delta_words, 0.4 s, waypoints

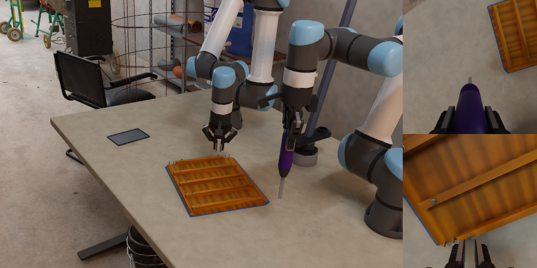R 92 711 1425, 0 99 13, -99 -1 11, 12. L 247 482 1019, -2 100 0, -2 0 100, 36. Camera 1547, 2 43 90, 100 -4 0

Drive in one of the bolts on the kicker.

R right 0 L right 20 up 5 near 46 ccw 15 tipright 1 close 10
